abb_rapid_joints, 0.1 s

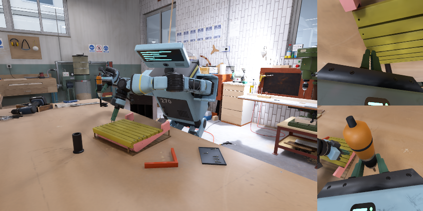R joints 96 85 -38 131 -98 57 25, 513 -322 989, 75 34 -57, 42 -91 1, 35. L joints 136 -2 -98 78 -101 75 -125, 585 -108 847, 41 -10 -91, 45 89 10, 6. Torso joints 268. Base. Camera 1240 719 1153, -78 -59 -22, -60 80 0
T_ROB_R: MoveAbsJ [96.2,85.5,-38.0,130.9,-98.1,57.1,24.7], vmax, fine, tool0;
T_ROB_R: g_MoveTo 34.6;
T_ROB_L: MoveAbsJ [136.1,-2.5,-97.8,77.9,-101.1,74.6,-124.5], vmax, fine, tool0;
T_ROB_L: g_MoveTo 5.9;
Set_torso [267.7];
Set_base [0.0,0.0,0.0];

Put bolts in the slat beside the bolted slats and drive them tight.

T_ROB_R: MoveAbsJ [96.2,85.6,-37.9,131.0,-98.1,57.0,24.7], vmax, fine, tool0;
T_ROB_R: g_MoveTo 0.0;
T_ROB_L: MoveAbsJ [135.9,-2.5,-97.9,77.9,-101.2,74.5,-124.4], vmax, fine, tool0;
T_ROB_L: g_MoveTo 0.0;
